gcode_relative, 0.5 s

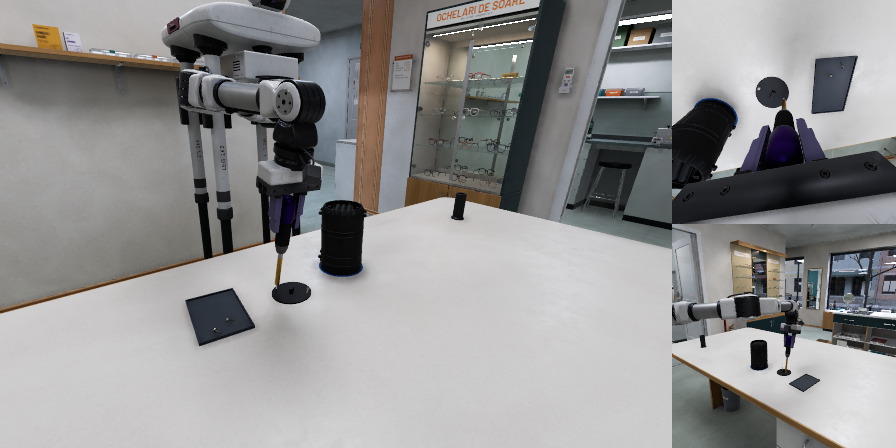R 745 -279 171, -20 -3 -98, 2 -100 3, 35. Base. Camera 1242 -581 377, -71 62 -34, 65 76 3

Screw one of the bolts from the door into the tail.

G91 G1 X6.7 Y6.7 Z66.4 A4.2 B-2.4 C22.7 S0.5
